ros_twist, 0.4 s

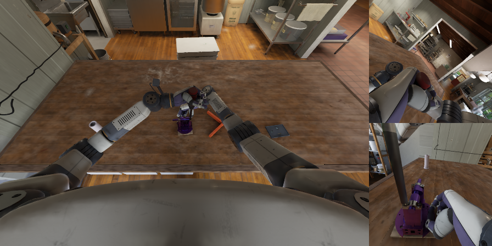R 532 8 19, -50 22 -84, 19 97 14, 0, tips 18 40 106, 20 50 107, 7 45 63, -10 43 56, -22 42 51. L 455 -90 285, -50 -86 -1, -86 50 -4, 9, tips 16 -16 126, 20 -37 117, 6 -43 77, -10 -39 76, -22 -36 74. Base. Head 0 58. Camera 118 0 657, 53 0 -85, 0 -100 0

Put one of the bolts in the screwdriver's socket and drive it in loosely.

right_twist: {linear: {x: 0.000, y: 0.000, z: 0.000}, angular: {x: 0.00, y: 0.00, z: 0.00}}
right_gripper: {position: 0.000}
right_thumb: {thumb_x: 0.000, thumb_y: 0.000, thumb_z: 0.000}
right_index: {index_x: 0.000, index_y: 0.000, index_z: 0.000}
right_middle: {middle_x: 0.000, middle_y: 0.000, middle_z: 0.000}
right_ring: {ring_x: 0.000, ring_y: 0.000, ring_z: 0.000}
right_little: {little_x: 0.000, little_y: 0.000, little_z: 0.000}
left_twist: {linear: {x: 0.002, y: 0.000, z: -0.006}, angular: {x: 0.00, y: 0.00, z: 0.00}}
left_gripper: {position: 0.006}
left_thumb: {thumb_x: 0.000, thumb_y: 0.000, thumb_z: 0.000}
left_index: {index_x: 0.000, index_y: 0.000, index_z: 0.000}
left_middle: {middle_x: 0.000, middle_y: 0.000, middle_z: 0.000}
left_ring: {ring_x: 0.000, ring_y: 0.000, ring_z: 0.000}
left_little: {little_x: 0.000, little_y: 0.000, little_z: 0.000}
cmd_vel: {linear: {x: 0.000, y: 0.000}, angular: {z: 0.000}}
head: {pan: 0.00, tilt: 0.00}
